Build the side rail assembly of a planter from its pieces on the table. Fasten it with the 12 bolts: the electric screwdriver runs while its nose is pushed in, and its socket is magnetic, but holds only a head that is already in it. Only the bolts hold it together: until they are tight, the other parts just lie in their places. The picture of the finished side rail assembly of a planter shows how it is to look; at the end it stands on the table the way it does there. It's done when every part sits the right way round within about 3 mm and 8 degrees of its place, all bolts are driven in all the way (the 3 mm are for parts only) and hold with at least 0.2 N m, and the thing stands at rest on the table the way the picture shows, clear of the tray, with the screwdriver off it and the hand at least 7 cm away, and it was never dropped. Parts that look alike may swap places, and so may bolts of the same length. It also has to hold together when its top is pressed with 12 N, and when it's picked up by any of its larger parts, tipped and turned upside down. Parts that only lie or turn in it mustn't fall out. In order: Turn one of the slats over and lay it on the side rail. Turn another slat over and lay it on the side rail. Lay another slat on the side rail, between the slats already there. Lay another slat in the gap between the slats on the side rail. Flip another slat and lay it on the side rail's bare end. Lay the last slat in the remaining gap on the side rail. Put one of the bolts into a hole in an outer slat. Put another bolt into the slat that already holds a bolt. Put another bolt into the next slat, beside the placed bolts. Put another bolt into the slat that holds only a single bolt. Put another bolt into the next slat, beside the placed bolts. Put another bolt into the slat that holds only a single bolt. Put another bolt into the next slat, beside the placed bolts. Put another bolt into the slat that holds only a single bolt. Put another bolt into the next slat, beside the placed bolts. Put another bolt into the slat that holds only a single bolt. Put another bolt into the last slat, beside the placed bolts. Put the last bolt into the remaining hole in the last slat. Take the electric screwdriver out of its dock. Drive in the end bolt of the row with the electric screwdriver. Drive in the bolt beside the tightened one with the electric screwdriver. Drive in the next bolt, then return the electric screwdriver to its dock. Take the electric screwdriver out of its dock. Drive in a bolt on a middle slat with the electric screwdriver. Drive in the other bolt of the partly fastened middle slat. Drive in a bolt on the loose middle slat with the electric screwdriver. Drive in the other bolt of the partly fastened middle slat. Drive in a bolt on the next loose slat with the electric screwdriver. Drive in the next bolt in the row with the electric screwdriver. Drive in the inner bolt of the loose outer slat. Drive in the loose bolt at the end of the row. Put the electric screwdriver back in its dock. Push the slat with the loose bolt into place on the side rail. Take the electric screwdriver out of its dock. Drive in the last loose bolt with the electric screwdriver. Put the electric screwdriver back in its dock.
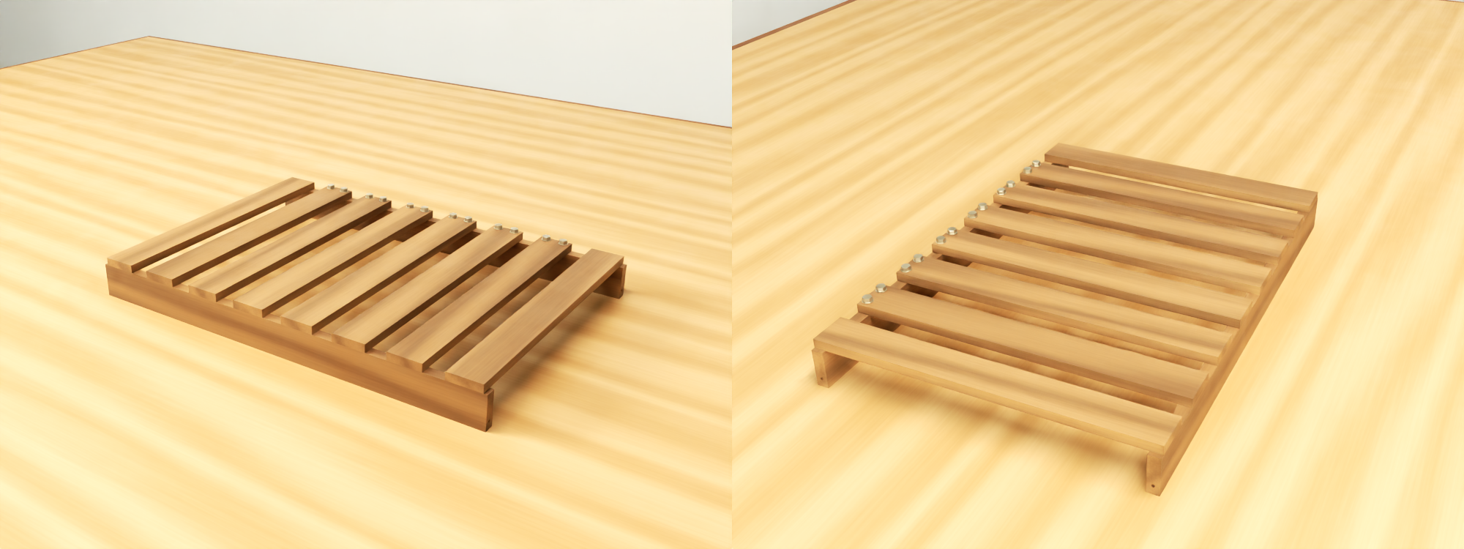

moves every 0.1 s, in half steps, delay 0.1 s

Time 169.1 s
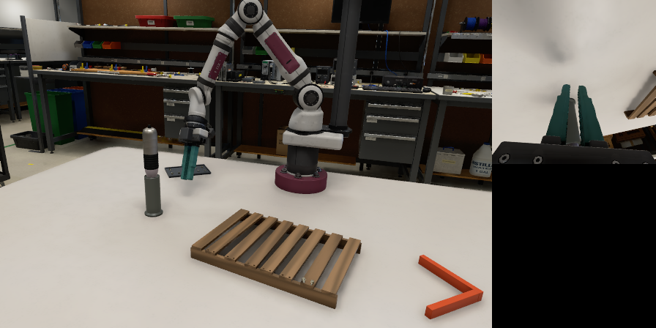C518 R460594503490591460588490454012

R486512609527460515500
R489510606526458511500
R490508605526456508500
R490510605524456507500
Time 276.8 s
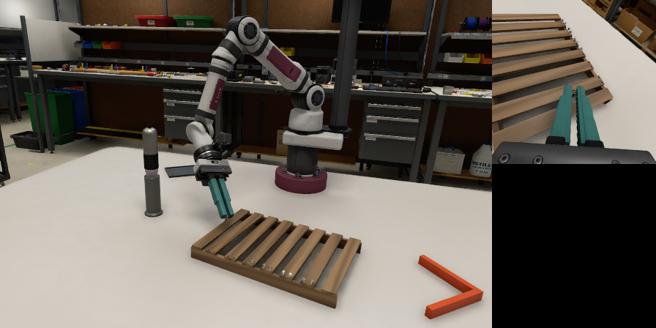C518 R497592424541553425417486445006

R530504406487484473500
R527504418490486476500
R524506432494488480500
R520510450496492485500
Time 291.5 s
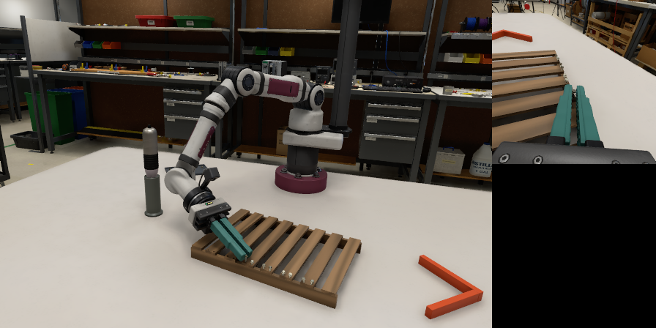C518 R505597401562534429425499434006

hold
hold
R500502500
R501498499
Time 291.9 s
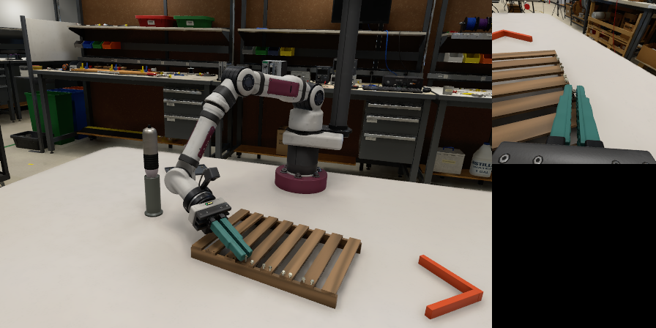C518 R505597401562534429425500434006

hold
R500500500
R500504500
R499506499
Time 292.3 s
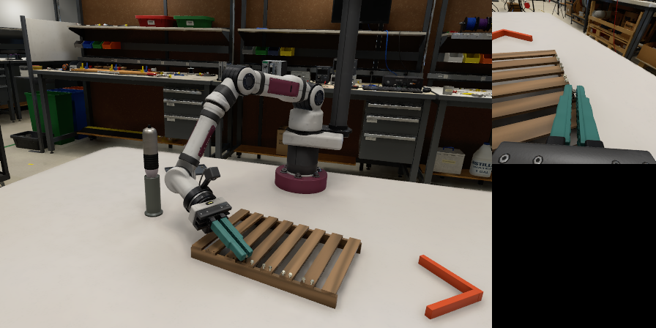C518 R505597401562534429425500434006

hold
hold
R501504501
hold
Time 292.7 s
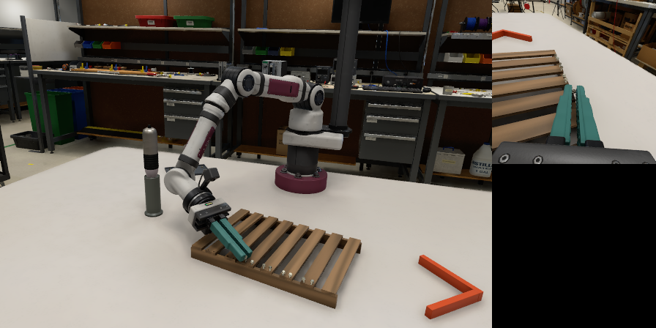C518 R505597401562534429425499434006

hold
hold
hold
hold
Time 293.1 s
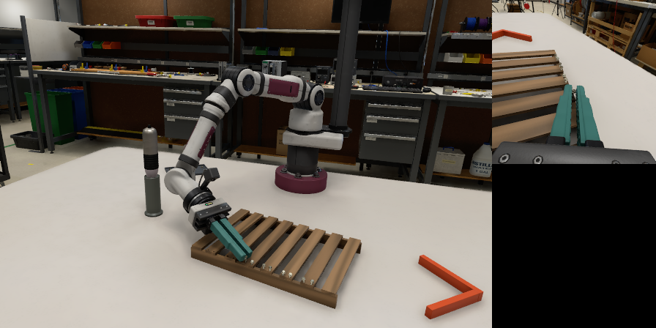C518 R505597401562534429425499434006

hold
hold
R501500501
R500496503
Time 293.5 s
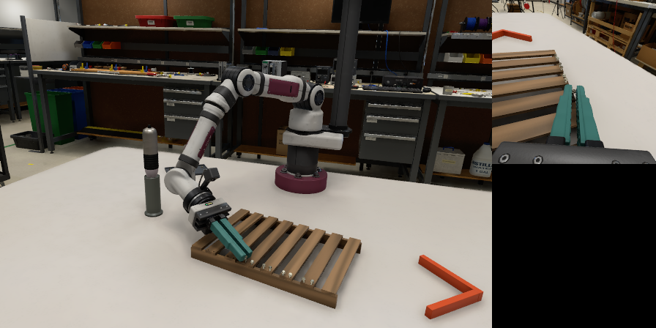C518 R505597401562534429425499434006

R501494501
R500496500
hold
hold
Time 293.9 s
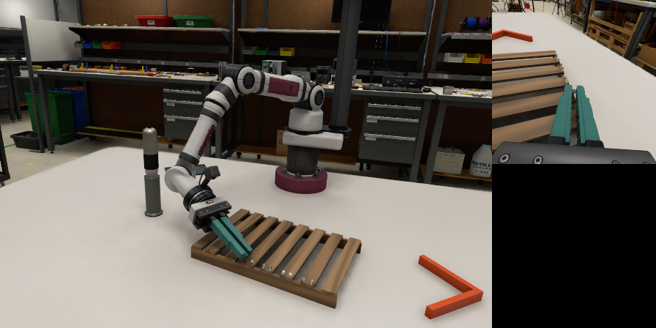C518 R505596401562535429425500434006

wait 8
R499502499
R497504497
R500506497
R501506499
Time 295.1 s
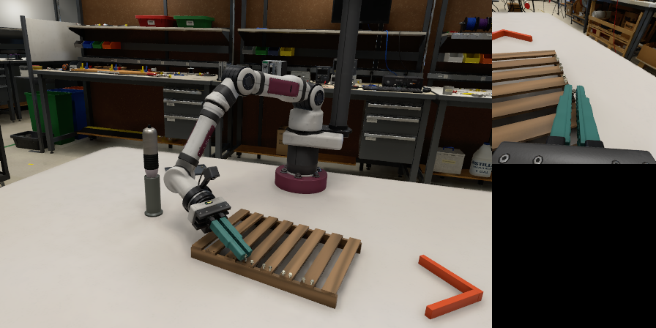C518 R505597401562535430425499434006

R500504500
hold
hold
hold
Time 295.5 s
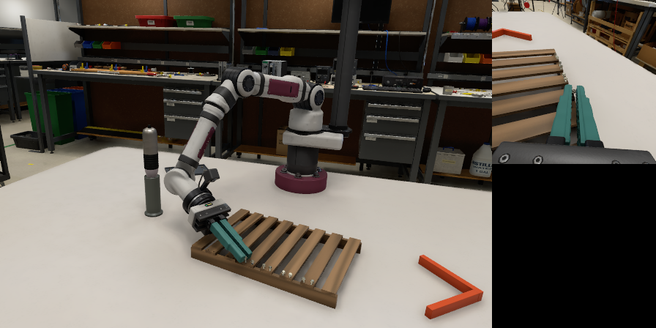C518 R505598401562535429425500434006

hold
hold
hold
hold
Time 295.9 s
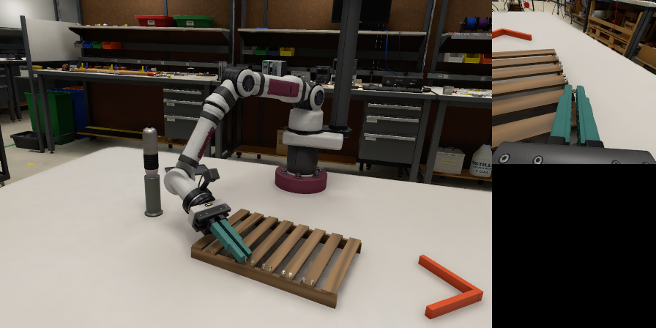C518 R505597401562535429425499434006

hold
hold
hold
hold
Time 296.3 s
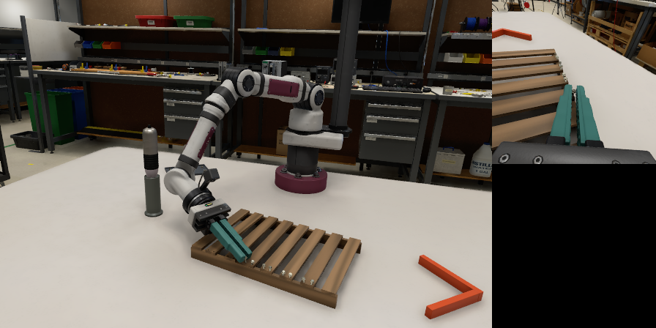C518 R505597401562535429425499434006

hold
hold
hold
hold
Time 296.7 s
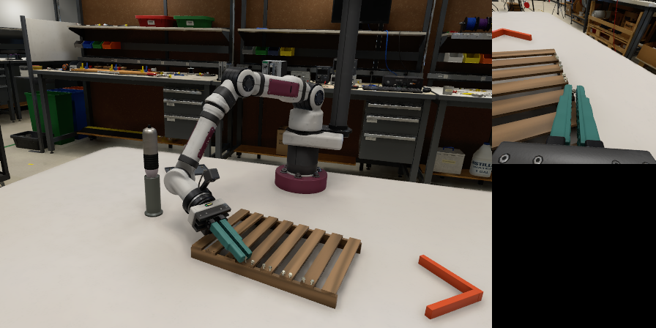C518 R505597401562535429425499434006

hold
hold
hold
hold
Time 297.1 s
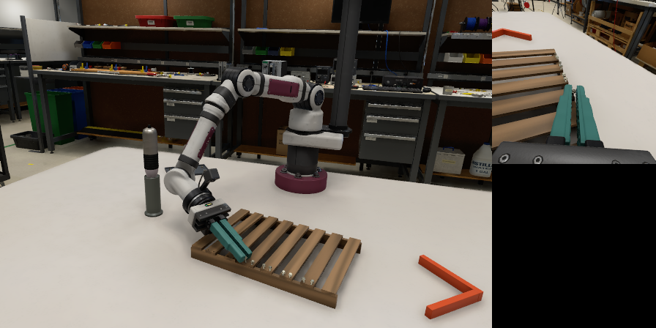C518 R505597401562535429425499434006

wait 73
R500500503
R500502503
R501504501
hold
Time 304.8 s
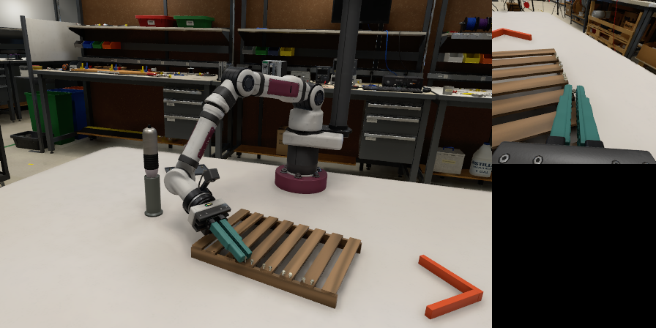C518 R505598401562534429425499434006

hold
hold
hold
hold
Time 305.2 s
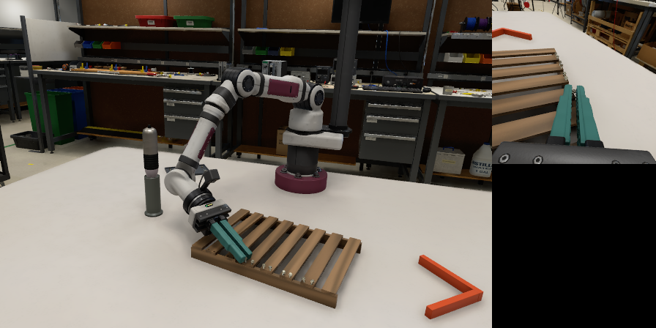C518 R505598401562535429425499434006

hold
hold
hold
hold
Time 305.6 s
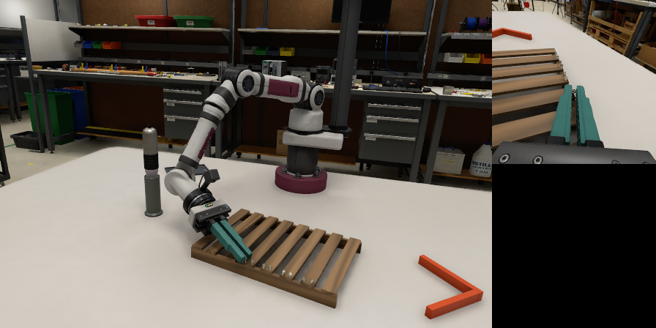C518 R505598401562535429425499434006

hold
hold
hold
hold
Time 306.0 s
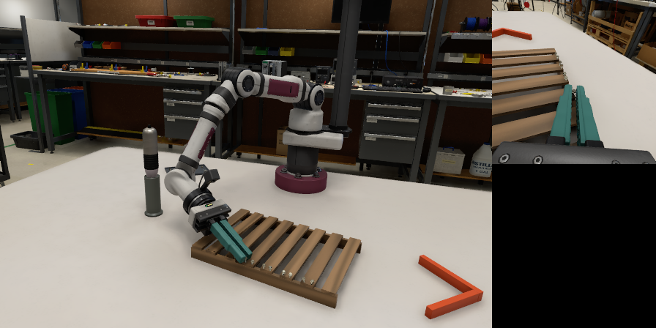C518 R505598401562535429425499434006

hold
hold
hold
hold
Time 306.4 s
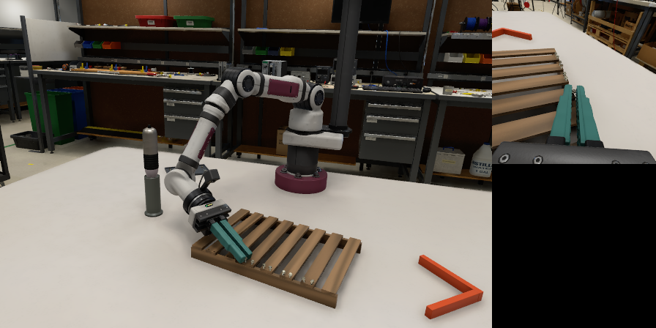C518 R505598401562535429425499434006

hold
hold
hold
hold
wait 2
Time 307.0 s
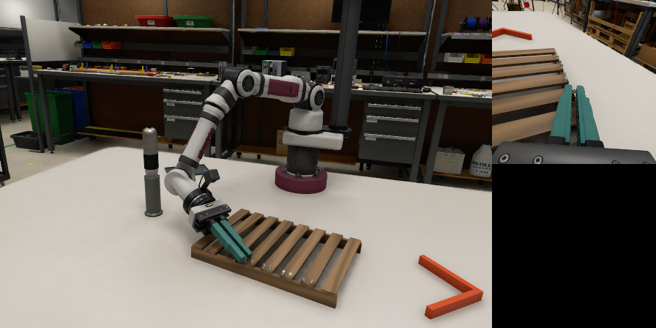C518 R505598401562535429425499434006

hold
hold
hold
hold
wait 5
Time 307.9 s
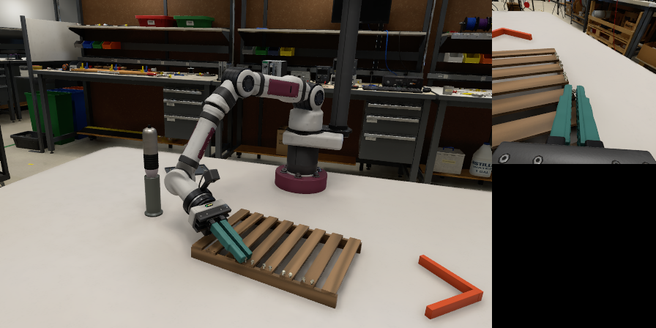C518 R505598401562535429425499434006

hold
hold
hold
hold
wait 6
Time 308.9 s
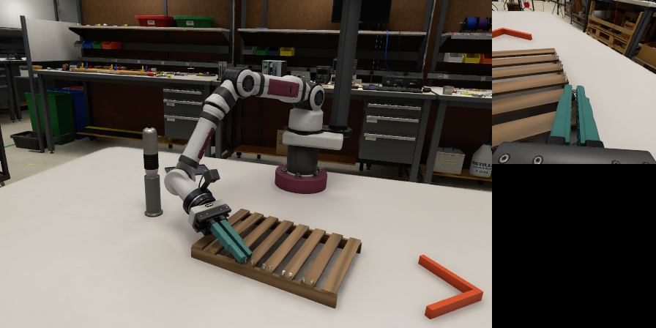C518 R505598401562535429425499434006

hold
hold
hold
hold
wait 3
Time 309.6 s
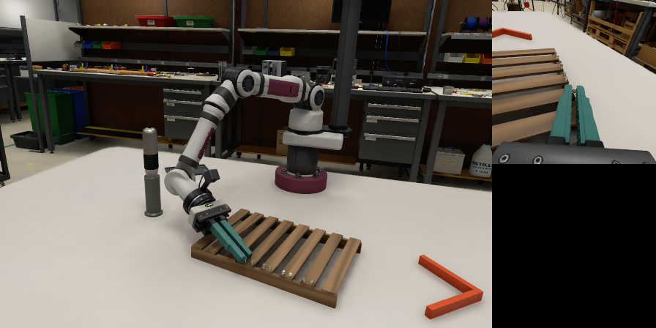C518 R505598401562535429425499434006

R501500501500500500515
R500500500500500500506
R500500500
hold
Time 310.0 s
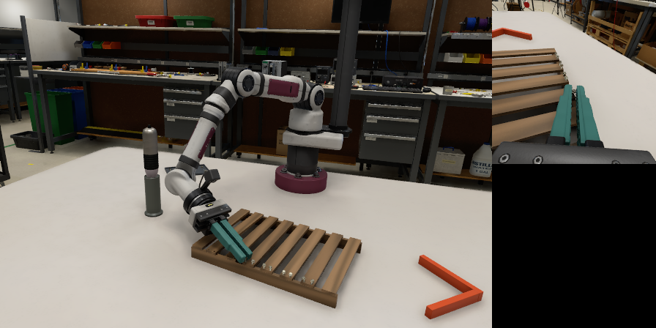C518 R505598401562535429425499434012

hold
R499490504
R499478510500500503500
R493478527499498516500
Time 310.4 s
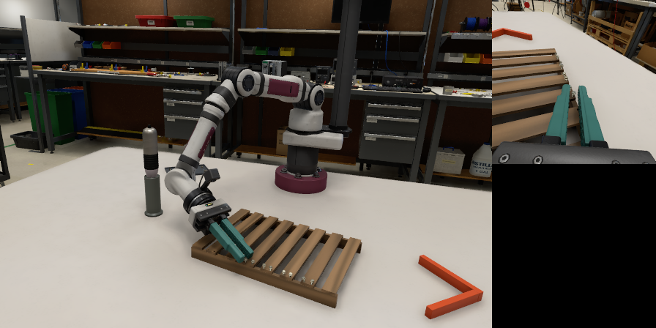C518 R505596402562535429425499434012

R487484545499498530500
R477492567499496541500
R470496585499492552500
R467500594501488557500
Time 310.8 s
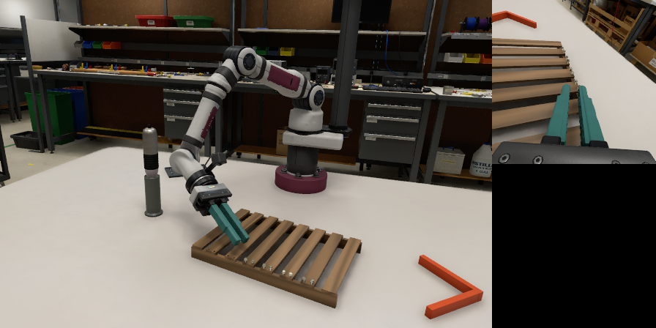C518 R501593414552548430429479433012

R468504597504484557500
R468504597506478554500
R466502595508476552500
R465500591509474551500
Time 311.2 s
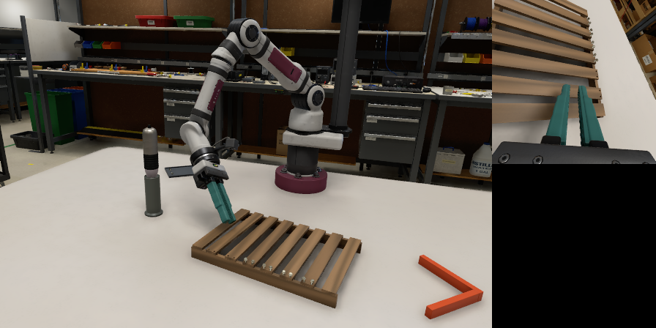C518 R493593437533570437455453424012

R462500591511470549500
R459502591512466548500
R458506593513464544500
R459508594515462542500
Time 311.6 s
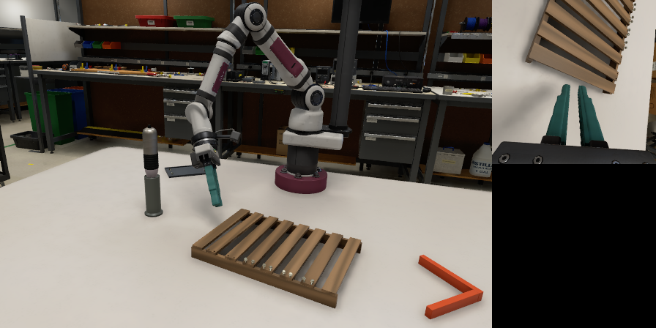C518 R485593455521582447488448415012

R460508593515460539500
R456506594516458535500
R452504596519456532500
R452506593519454529500
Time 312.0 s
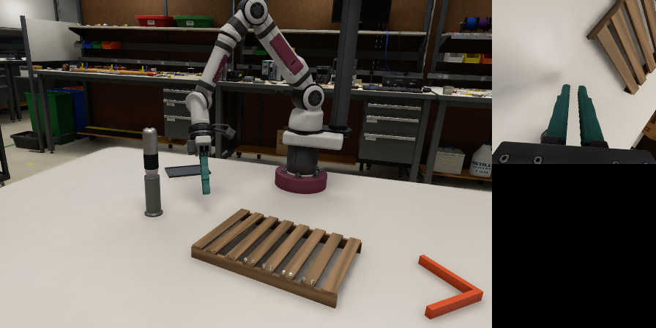C518 R476594475511591460528458414012

R456510591517452528500
R458512593517450525500
R458510595519448524500
R458512595519448518500
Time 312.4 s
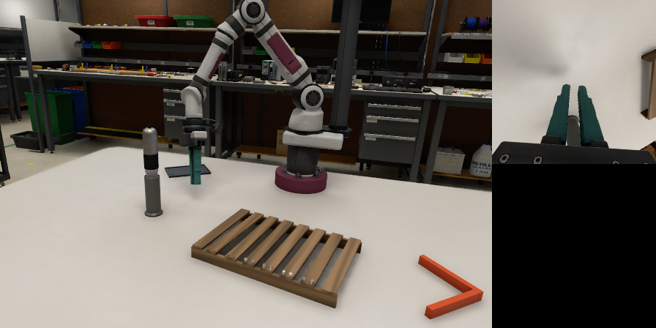C518 R465596498504597475569479430012

R455512595517448517500
R452510593517446514500
R451508594516444512500
R448508597514444511500
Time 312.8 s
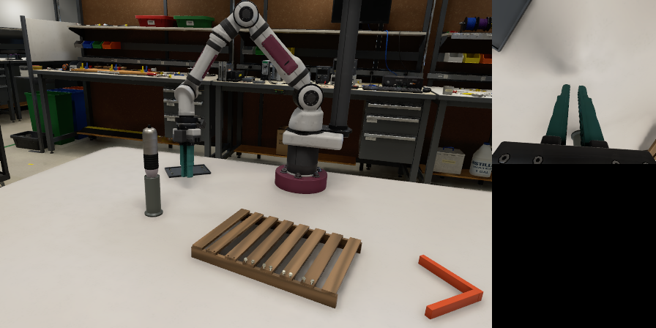C518 R455598518502599486593493463012

R448508594516444510500
R448510591514444508500
R452512590511444505500
R459512583511448503500
